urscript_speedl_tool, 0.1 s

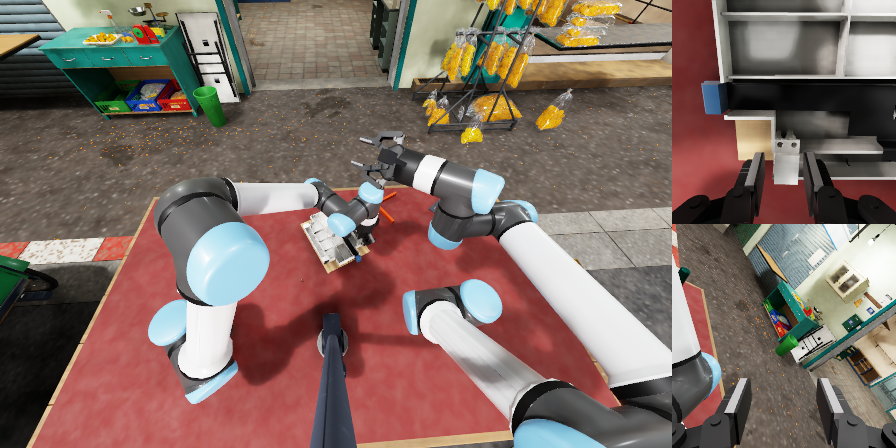R 69 363 457, -77 16 62, 34 -71 61, 50. L 107 793 464, 0 100 0, -49 0 87, 30. Camera 852, 0 83 56, 100 0 0

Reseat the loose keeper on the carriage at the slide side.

speedl(in_tool([0.000, 0.000, 0.000, 0.00, 0.00, 0.00]), a=5) # right
rq_move(106) # right
speedl(in_tool([0.000, -0.001, -0.010, 0.00, 0.00, 0.00]), a=5) # left
rq_move(167) # left
